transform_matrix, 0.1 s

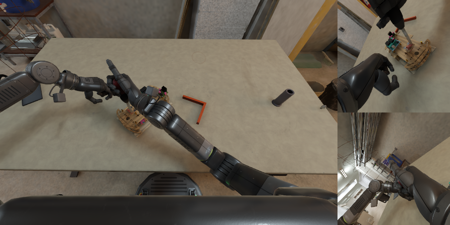R 390 226 273, -8 99 9, 99 7 11, 0, tips 66 95 79, 22 33 71, 5 28 62, -11 27 62, -30 56 80. L 448 290 112, 0 -1 -100, -49 87 -1, 4, tips 18 -33 107, 18 -61 108, 6 -44 74, -10 -40 66, -21 -39 59. Base. Head 0 55. Camera 91 3 588, 53 0 -85, 0 -100 0
right matrix: -0.100 0.991 -0.084 0.390 -0.097 0.075 0.992 0.226 0.990 0.108 0.089 0.273; gripper: 0.000; thumb: 0.066 0.095 0.079; index: 0.022 0.033 0.071; middle: 0.005 0.028 0.062; ring: -0.011 0.027 0.062; little: -0.030 0.056 0.080
left matrix: -0.873 -0.487 0.003 0.448 -0.487 0.873 -0.009 0.290 0.002 -0.009 -1.000 0.112; gripper: 0.004; thumb: 0.018 -0.033 0.107; index: 0.018 -0.061 0.108; middle: 0.006 -0.044 0.074; ring: -0.010 -0.040 0.066; little: -0.021 -0.039 0.059
base: 0.000 0.000 0.000
head: 0.001 0.959

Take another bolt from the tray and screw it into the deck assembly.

right matrix: -0.099 0.991 -0.084 0.388 -0.095 0.075 0.993 0.226 0.990 0.107 0.087 0.272; thumb: 0.064 0.095 0.079; index: 0.022 0.034 0.070; middle: 0.005 0.030 0.060; ring: -0.011 0.029 0.059; little: -0.030 0.057 0.081
left matrix: -0.873 -0.487 0.003 0.448 -0.487 0.873 -0.010 0.290 0.002 -0.010 -1.000 0.112; gripper: 0.003; middle: 0.006 -0.044 0.075
